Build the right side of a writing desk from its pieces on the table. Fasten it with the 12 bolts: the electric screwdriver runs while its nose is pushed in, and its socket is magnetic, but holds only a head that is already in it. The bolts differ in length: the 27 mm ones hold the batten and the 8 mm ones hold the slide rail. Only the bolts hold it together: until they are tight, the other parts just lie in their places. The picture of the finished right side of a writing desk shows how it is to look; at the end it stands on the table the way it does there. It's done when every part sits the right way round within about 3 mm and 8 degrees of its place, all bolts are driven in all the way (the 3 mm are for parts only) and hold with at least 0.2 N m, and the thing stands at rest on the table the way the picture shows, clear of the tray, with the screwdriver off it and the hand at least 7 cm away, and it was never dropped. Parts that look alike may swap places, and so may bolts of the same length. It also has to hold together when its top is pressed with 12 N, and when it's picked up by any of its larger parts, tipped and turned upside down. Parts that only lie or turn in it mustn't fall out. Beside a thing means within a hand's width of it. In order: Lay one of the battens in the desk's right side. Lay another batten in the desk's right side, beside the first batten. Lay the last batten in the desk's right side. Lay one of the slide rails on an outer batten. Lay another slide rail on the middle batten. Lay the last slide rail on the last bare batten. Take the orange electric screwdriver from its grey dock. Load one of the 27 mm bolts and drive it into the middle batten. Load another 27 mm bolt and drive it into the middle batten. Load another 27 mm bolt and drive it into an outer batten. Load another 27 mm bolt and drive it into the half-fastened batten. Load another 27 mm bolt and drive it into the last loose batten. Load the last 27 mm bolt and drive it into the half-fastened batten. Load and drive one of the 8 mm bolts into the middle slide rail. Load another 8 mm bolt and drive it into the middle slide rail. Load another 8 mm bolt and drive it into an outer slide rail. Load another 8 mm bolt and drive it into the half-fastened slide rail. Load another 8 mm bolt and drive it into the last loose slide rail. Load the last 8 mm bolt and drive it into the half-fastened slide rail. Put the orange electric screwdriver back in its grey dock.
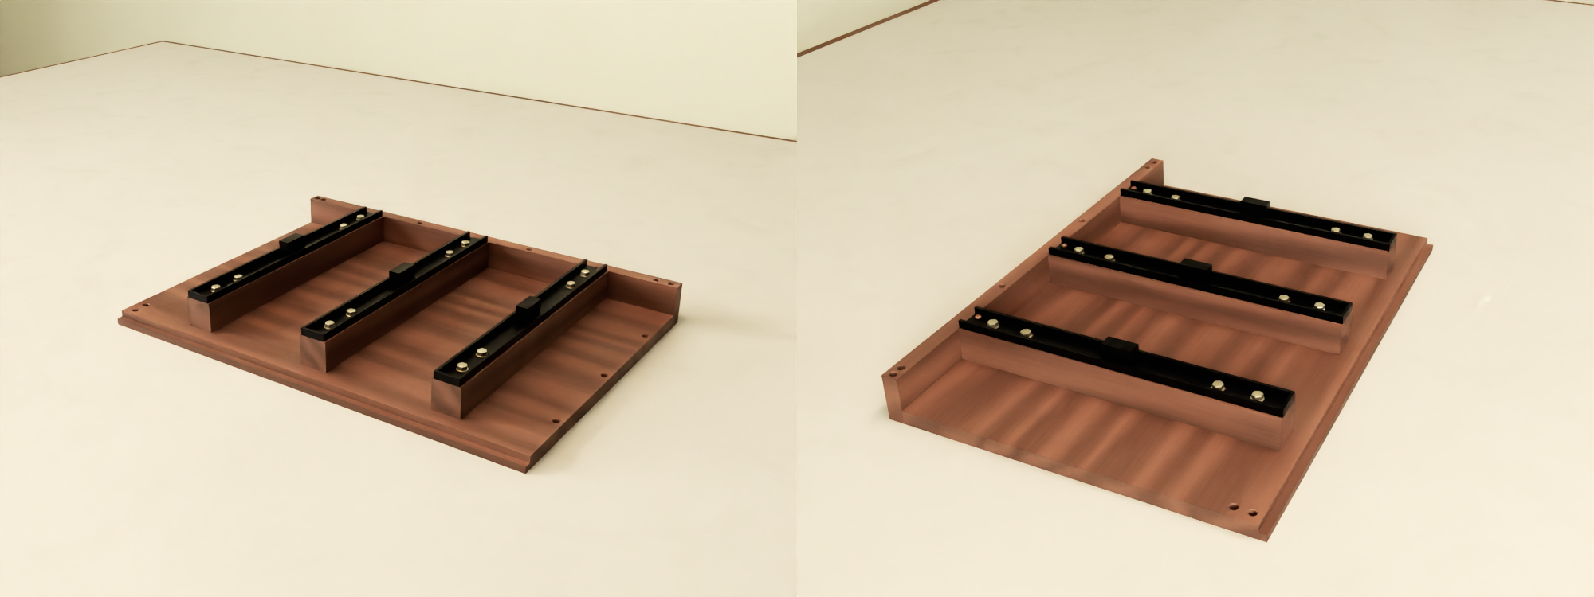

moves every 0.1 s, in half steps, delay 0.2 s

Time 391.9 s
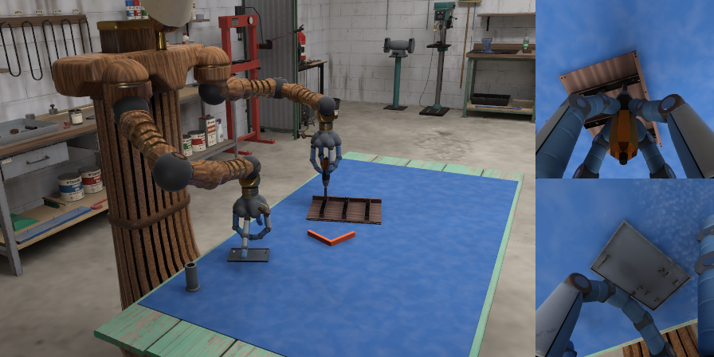C519 R479698660500600500402500521000t500494661i631500670m500508661r367500668e429601572 L559668766501600498475502597024t500521679i522500678m500477679r479499678e510592860

Lt502474484
Lt503474484
Lt503474484
Lt503474484i470500482m499538474
Lt503474484
Lt503474484i470501481
Lt503474484
Lt503474484
Lt503474484
Rm500496498 L497502500t503474484m500538474
Rt500502499i503500498m500495497r499500499 L496496498t503474484
Rt500503498i502500499m500495496r501500500 L496492498t502474484
